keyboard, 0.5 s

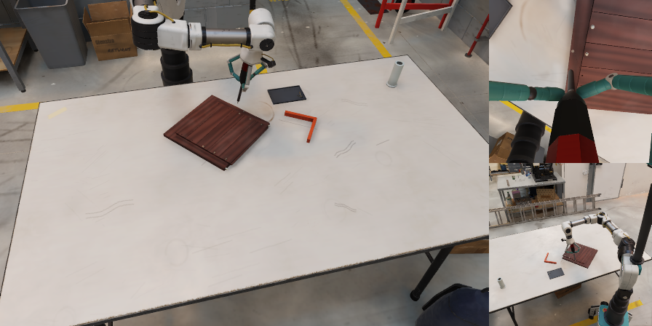R -3 894 1167, -22 97 13, -84 -12 -53, 18, tips 0 -14 166, 14 7 167, -14 7 167. Base. Camera 1783, 1 76 66, 100 -1 0

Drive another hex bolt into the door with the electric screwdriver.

> a18 s10 i1 j1 x14
